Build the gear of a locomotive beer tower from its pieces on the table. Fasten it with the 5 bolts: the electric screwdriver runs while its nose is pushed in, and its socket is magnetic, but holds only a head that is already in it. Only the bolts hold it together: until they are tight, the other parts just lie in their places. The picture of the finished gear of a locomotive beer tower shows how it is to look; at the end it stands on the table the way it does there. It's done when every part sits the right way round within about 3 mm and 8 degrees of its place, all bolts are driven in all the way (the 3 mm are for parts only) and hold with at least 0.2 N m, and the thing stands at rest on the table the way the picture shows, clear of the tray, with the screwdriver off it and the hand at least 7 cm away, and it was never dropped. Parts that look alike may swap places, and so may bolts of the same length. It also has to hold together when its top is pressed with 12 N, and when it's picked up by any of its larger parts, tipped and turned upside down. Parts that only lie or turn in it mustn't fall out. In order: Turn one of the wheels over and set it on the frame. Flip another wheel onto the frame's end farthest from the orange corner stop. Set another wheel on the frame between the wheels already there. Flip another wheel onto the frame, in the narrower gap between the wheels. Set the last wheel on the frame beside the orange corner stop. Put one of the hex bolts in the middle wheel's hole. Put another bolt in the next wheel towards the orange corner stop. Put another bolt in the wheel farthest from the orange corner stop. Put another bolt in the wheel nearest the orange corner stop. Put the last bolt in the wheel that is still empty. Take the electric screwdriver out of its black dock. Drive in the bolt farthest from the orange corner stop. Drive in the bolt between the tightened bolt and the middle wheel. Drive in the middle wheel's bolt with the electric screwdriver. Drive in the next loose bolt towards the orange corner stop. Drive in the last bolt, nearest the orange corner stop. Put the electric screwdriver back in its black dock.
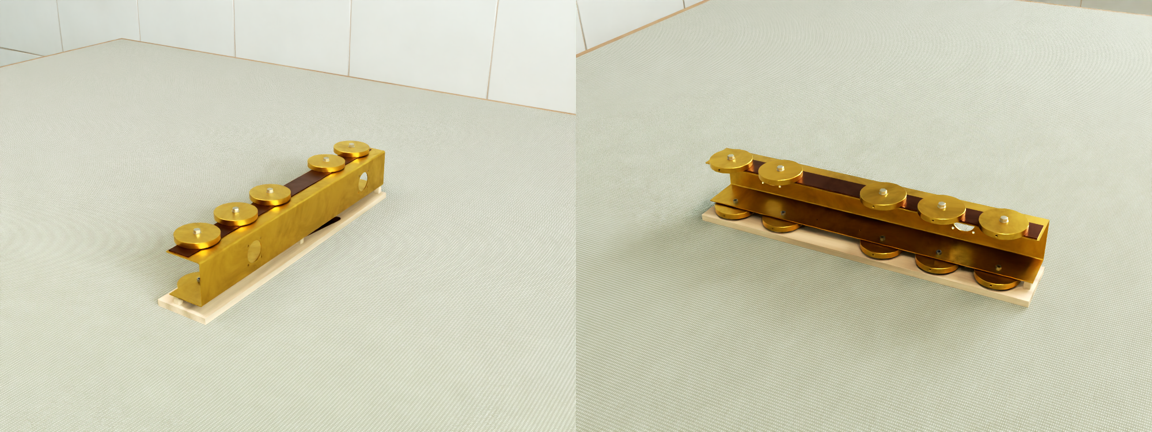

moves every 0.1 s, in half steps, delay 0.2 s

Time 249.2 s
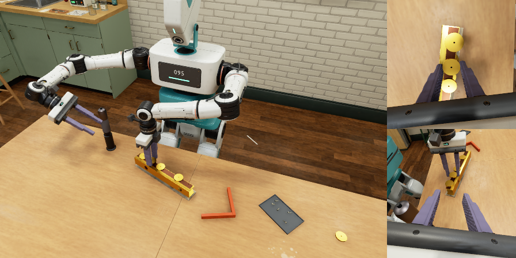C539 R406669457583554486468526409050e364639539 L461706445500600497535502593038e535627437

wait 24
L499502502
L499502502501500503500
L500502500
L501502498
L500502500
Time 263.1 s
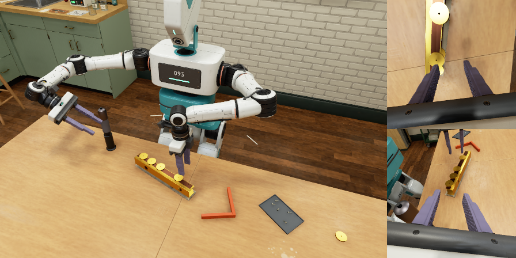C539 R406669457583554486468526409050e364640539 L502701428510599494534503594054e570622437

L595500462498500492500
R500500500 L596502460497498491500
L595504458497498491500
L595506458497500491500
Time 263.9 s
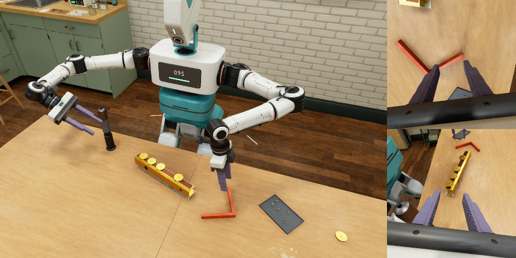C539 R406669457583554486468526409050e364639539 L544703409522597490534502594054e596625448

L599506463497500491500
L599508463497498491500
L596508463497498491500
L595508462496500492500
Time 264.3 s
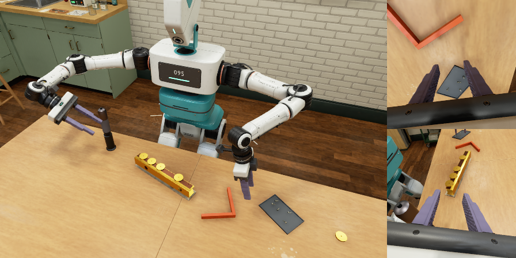C539 R406669457583554486468526409050e364639539 L566704401527596489533501594054e605627454

L595510462496500492500
L595510462497500491500e516504515
L594510459497500491500
L593510458496500492500
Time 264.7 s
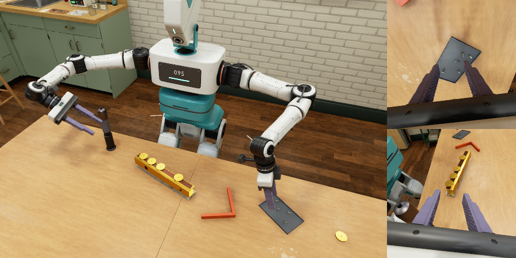C539 R406669457583554486468526409050e364639539 L587706392533594487533502594054e610629459

L593512458497498493500
L594512457497498491500
L593514458497500491500
L592516463496500492500
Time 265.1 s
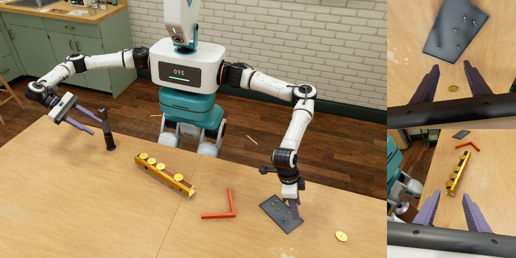C539 R406669457583554486468526409050e364639539 L608708383538591486532501595054e611631459

L590514462496500492500
L589514460496500492500
L582516463496500492500
L576518469496500492500
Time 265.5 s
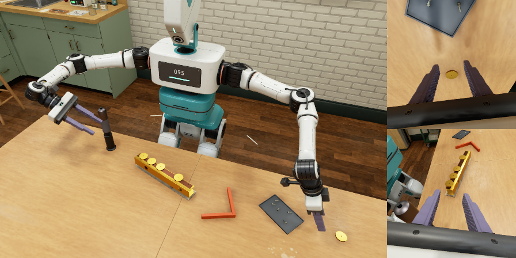C539 R406669457583554486468526409050e364639539 L629712374543589484532501595054e608633456

L557520475
L538522482498500496500
L519516489
L504506493
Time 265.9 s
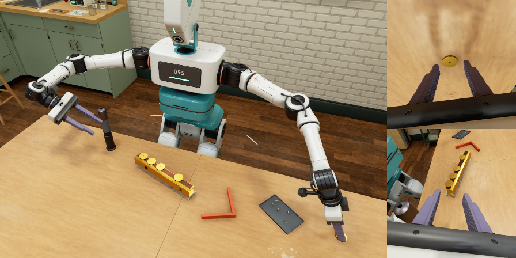C539 R406669457583554486468526409050e364639539 L642716369547587483532502595054e603638452

hold
hold
hold
hold
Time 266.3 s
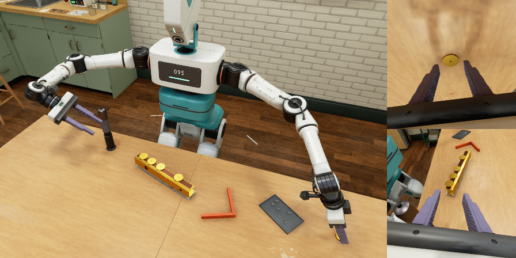C539 R406669457583554486468526409050e364639539 L643717368547586482532502595054e602638451

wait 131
L500500500500502500500
L503498495498508499500
L504498491497514498500
L506496487496520499500
L509494482494526498500
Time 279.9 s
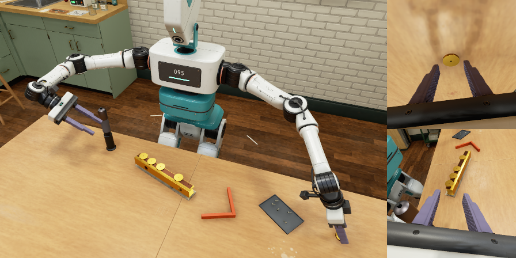C539 R406669457583554486468526409050e364639539 L643717368547586480536503593054e604638452

L509494479493530496500e525490524
L509494479493532496500
L510496481492534494500
L512496479493532493500
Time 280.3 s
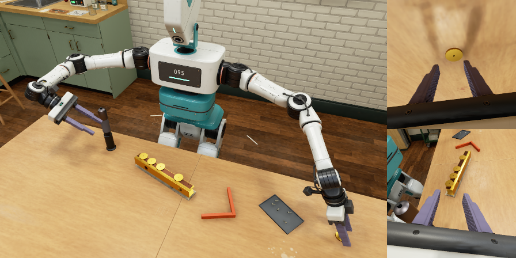C539 R406669457583554486468526409050e364639539 L645716364544584467554505584054e609637457

L510498478491532492500
L510498478491532492500
L510498481492530490500
L510498481491528489500
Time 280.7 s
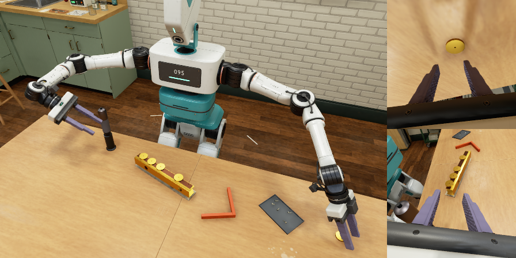C539 R406669457583554486468526409050e364639539 L647715359538579452574506568054e613637462

L508502484492526490500
L507504486494522491500
L505508489494516494500
L504510493496512495500
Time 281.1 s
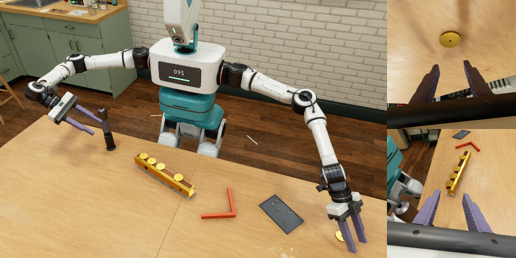C539 R406669457583554486468526409050e364639539 L649715355532573440586503550054e615639464

L502508497497506498500
hold
hold
hold
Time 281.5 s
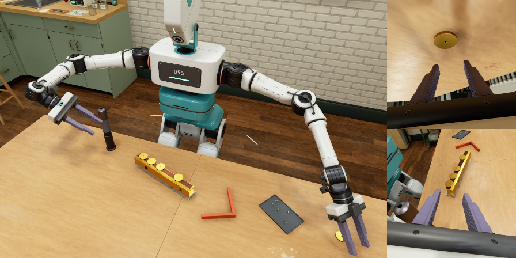C539 R406669457583554486468526409050e364639539 L650717354530570435590502544054e615639464

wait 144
L499498502498496506500
L498494503496488514500
L497492505492480523500
L494490508490474534500
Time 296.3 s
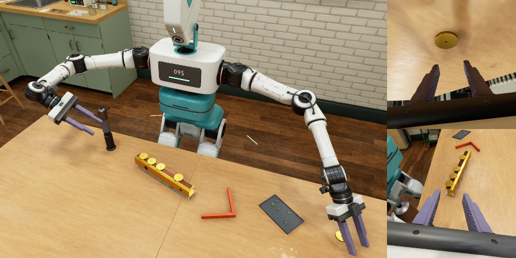C539 R406669457583554486468526409050e364639539 L650716354529571435589506546054e616639465

L493488510489468538500
L494488508490466541500
L493488507488466543500
L495490511488464543500
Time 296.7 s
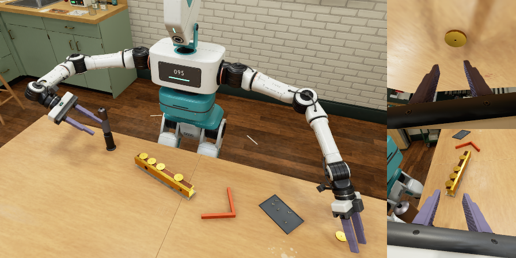C539 R406669457583554486468526409050e364639539 L648714356525572436572531562054e618639467

L493490510491464542500
L493490510493464543500
L494490508494464542500
L495492511494464542500
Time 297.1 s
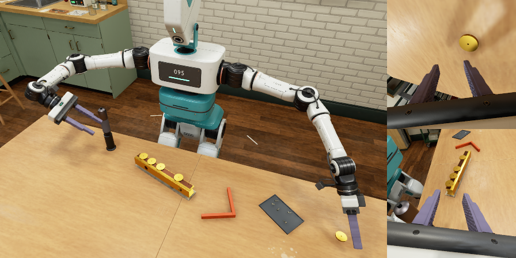C539 R406669457583554486468526409050e364639539 L647711358518575436538554575054e619638470

L493492510494464542500
L493492510497462541500
L494492508497462541500
L493494507497462541500
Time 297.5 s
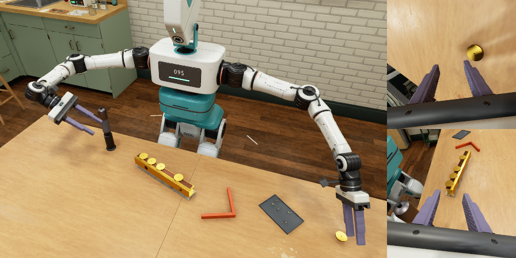C539 R406669457583554486468526409050e364639539 L646709360511577437497564577054e620638472

L493496510500462540500
L493498510501464539500
L494498508501462539500
L494500508502462540500
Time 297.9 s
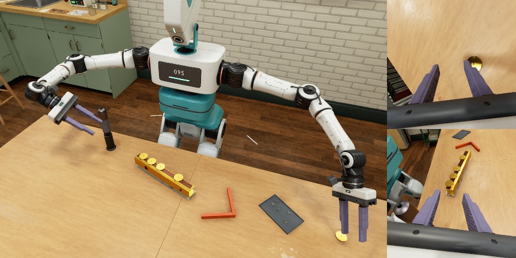C539 R406669457583554486468526409050e364639539 L645708362505579439455557569054e621637473

L493502510504462541500
L493504510504462541500
L493510510505462539500
L493516510506462538500
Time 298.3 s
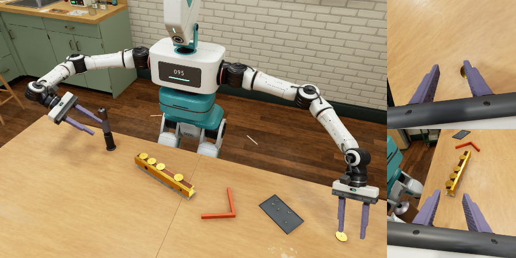C539 R406669457583554486468526409050e364639539 L644708364498581441422536552054e621638472

L494520508506464535500
L497526508505468529500
L497532505504478519500
L498536503502490511500
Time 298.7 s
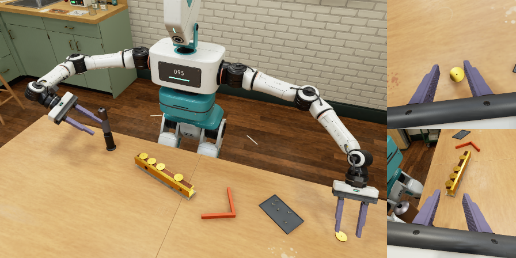C539 R406669457583554486468526409050e364639539 L643712366491582443404509527054e620639471

L499530502501496506500
L502522501502498501460
L500514500501500498460
L500506500501500498460
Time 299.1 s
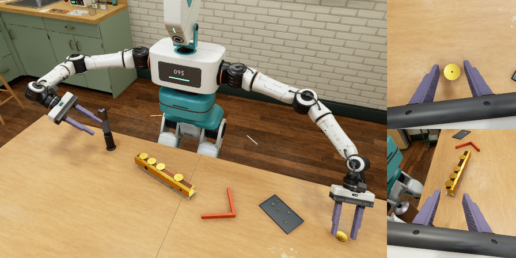C539 R406669457583554486468526409050e364639539 L642719367489582444402501520054e618642469

L500502500500500500500
L500500500500500500460
L500500500500500500490
L500500500500500500490
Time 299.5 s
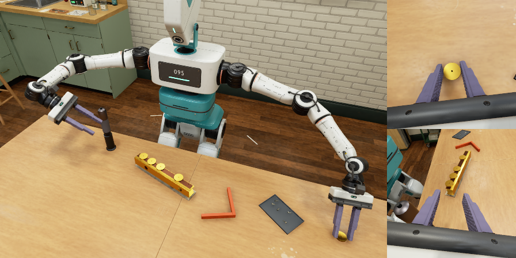C539 R406669457583554486468526409050e364639539 L642720367490582444402501519038e618642468

L500500500500500500490
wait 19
L497486498500502500500
L491468496501504498500
L472452496502510497500
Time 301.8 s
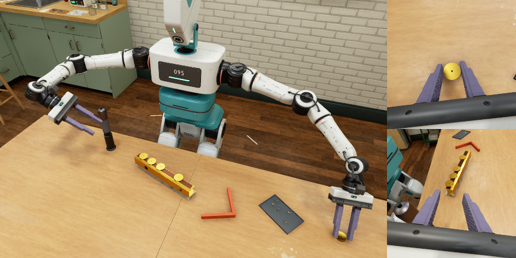C539 R406669457583554486468526409050e364639539 L642720367490582444402501520038e618642468

L447444493504516498500
L427448490507522497500
L417458491507526497500
L410466491505526496500
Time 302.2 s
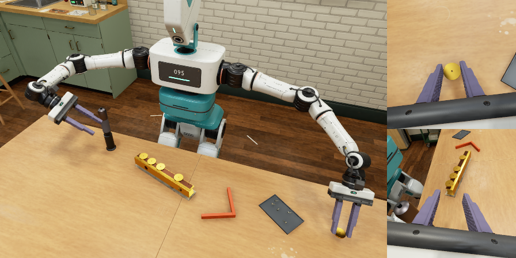C539 R406669457583554486468526409050e364639539 L634709365486584447404503529038e619638470

L411474494505528496500
L408478497506528499500
L408482501506528499500
L409482507506528499500
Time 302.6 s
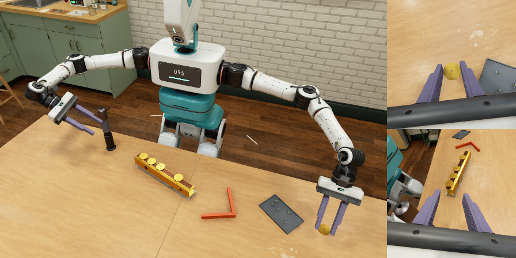C539 R406669457583554486468526409050e364639539 L614702364479587455412504548038e618636468

L410482512504528501500
L410482517503528499500
L409486521503528499500
L408490523504528501500e491490489
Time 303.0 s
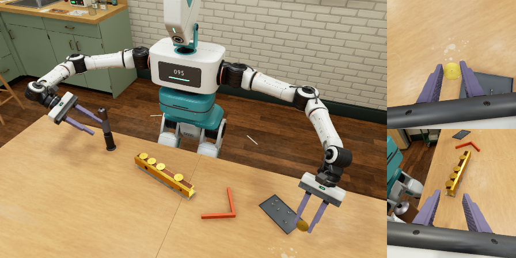C539 R406669457583554486468526409050e364639539 L594698366471588463425503566038e616635465

L409494521503528502500
L409496526502528501500
L410498531502526501500
L412496535501526503500
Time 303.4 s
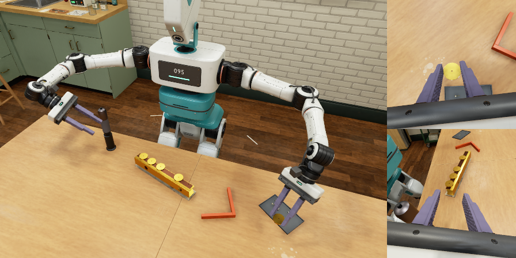C539 R406669457583554486468526409050e364638539 L574696371464589472440501580038e614634462

L414496539502526504500
L414498543501526506500e492494490
Re499506502 L411500544499526504500
L412504545499526504500e489498488
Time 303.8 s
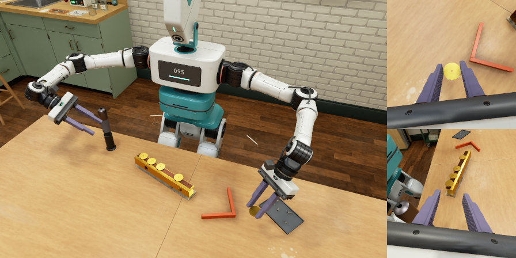C539 R406669457583554486468526409050e364637539 L554696379458589480457500590038e612633461

Re500508500 L414504546501524506500
L416502547501524506500e486494486
Re500508500 L418508551499524504500
L417504553498522506500e486496486
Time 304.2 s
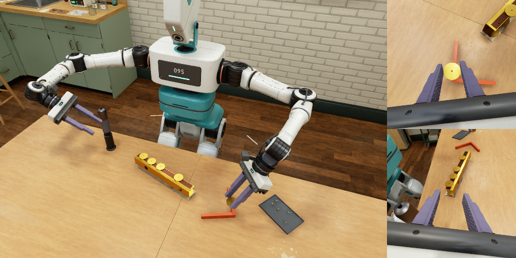C539 R406670457583554486468526409050e364638539 L535697389452587489475499597038e610634458

Re499506502 L418508558500522507500
L420504560498522506500e482496483
Re499506502 L423512562498522506500
L433512554498520506500e482500483
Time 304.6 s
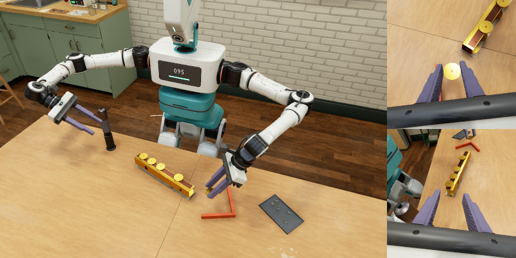C539 R406670457583554486468526409050e364638539 L517699402448585497493499600038e606635454

Re500508500 L445518547501516506500
L459514533498510506500e486500488
L473522523499506504500
L486514510499504502500
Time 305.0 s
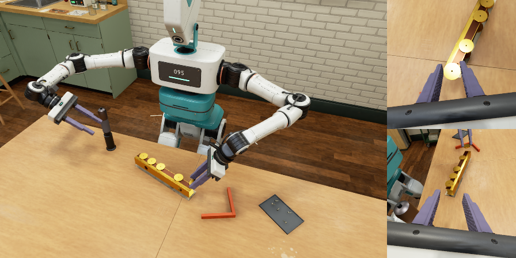C539 R406670457583554486468526409050e364639539 L502701413444583503506500600038e602636451

L496516502
hold
L500502500
hold
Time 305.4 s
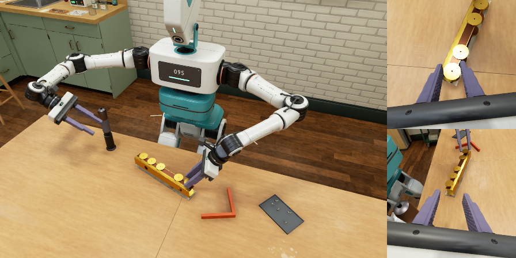C539 R406669457583554486468526409050e364638539 L500705415443582504509501600038e601637450

hold
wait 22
L501504498
hold
L500504500
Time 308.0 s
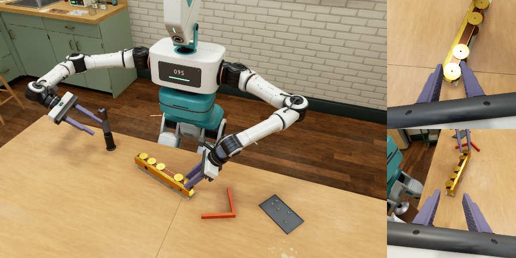C539 R406669457583554486468526409050e364638539 L500705415443582504508501600038e601637450

hold
hold
L500502500
hold
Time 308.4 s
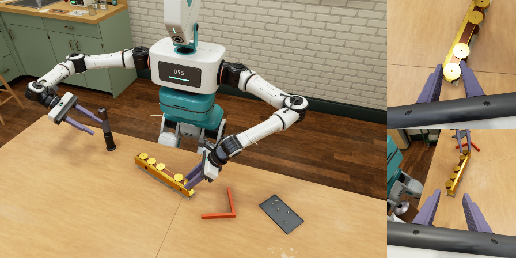C539 R406669457583554486468526409050e364638539 L500706415443582504508501600038e601637450

L500502500500500500514
L500500500500500500508
hold
hold
hold
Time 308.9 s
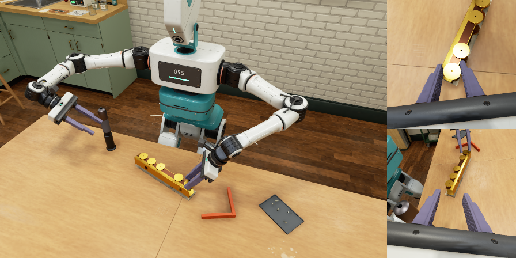C539 R406669457583554486468526409050e364638539 L500706415443582504508501600038e601637450

hold
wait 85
L502496501
L509478501501498498500
L522460500502496497479
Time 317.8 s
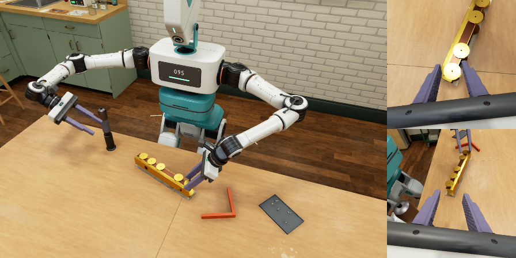C539 R406669457583554486468526409050e364638539 L500706415444582504508501600046e601637450

L547452495506492492500
L572454490509486487500
L587462488508484484500
L594476488508482484500
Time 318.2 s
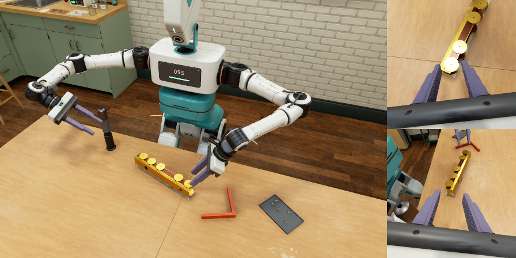C539 R406669457583554486468526409050e364638539 L510696414448586503502497600037e606633454

L597486488509480482500
L597494488509480482500
L595498486508480481500
L594502488508480481500
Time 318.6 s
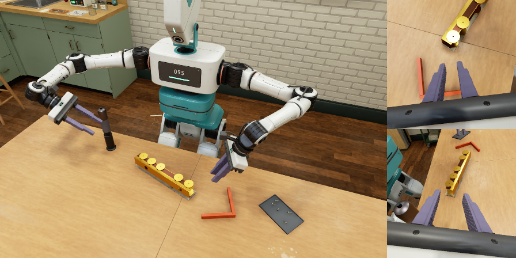C539 R406669457583554486468526409050e364638539 L531692411459591502486491599025e613632461

L594506488507480483500
L594508488505480482500
L595508491505480482500
L593508490504480483500
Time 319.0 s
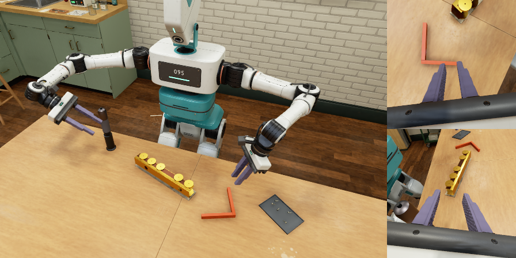C539 R406669457583554486468526409050e364638539 L552693408471596501470490595025e617633467

L593510487504480483500
L594514485504478483500
L594518485502478482500
L594522488502480482500
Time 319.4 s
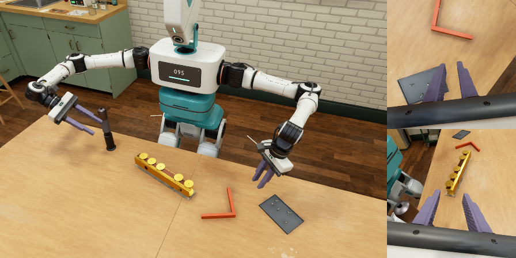C539 R406669457583554486468526409050e364638539 L573696405483598500454491588025e620633471

L592528489501480484500
L585532487499480483500
L577534489498482484500
L564538490499484487500
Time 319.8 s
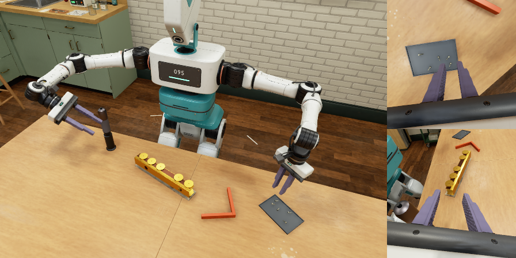C539 R406669457583554486468526409050e364638539 L593702403495600500440497580025e622634474

L545538494498490492500
L524532497499496494500
L510516499499498497500
hold
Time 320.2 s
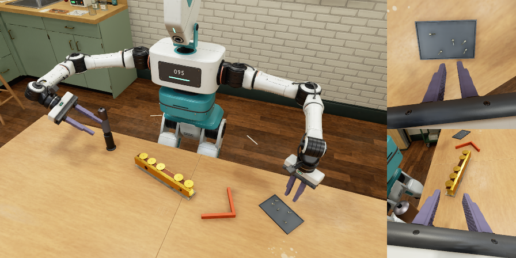C539 R406669457583554486468526409050e364638539 L604709401502600499433502575025e622635474

hold
hold
L500500500
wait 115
L495500497500500500495
L482498491500498500500
L467498481
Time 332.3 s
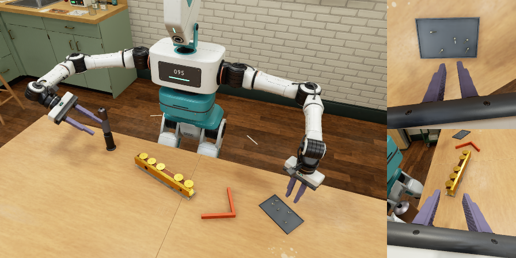C539 R406669457583554486468526409050e364638539 L604710401502600499433502574025e622636474

L452504471500496500505
L446514466
L453524473500498500500
L466532482500498500500
